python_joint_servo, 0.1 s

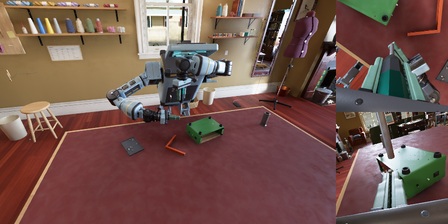R joints 65 68 -59 122 -22 28 -100, 421 -131 124, 20 98 -9, 98 -20 0, 2. L joints 141 -7 -82 76 -72 99 -66, 431 -118 281, 0 0 -100, 48 -88 -1, 31. Torso joints 348. Base. Camera 1260 -399 688, -84 20 -51, 23 97 0
right.servo_j([1.135, 1.189, -1.037, 2.135, -0.381, 0.480, -1.739])
right.gripper.move(0.002)
left.servo_j([2.453, -0.127, -1.438, 1.324, -1.261, 1.734, -1.145])
left.gripper.move(0.031)
torso.move(0.348)
base.move(0.000, 0.000, 0.000)

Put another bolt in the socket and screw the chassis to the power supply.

right.servo_j([1.134, 1.189, -1.036, 2.136, -0.380, 0.480, -1.740])
right.gripper.move(0.005)
left.servo_j([2.449, -0.130, -1.440, 1.332, -1.262, 1.729, -1.135])
left.gripper.move(0.015)
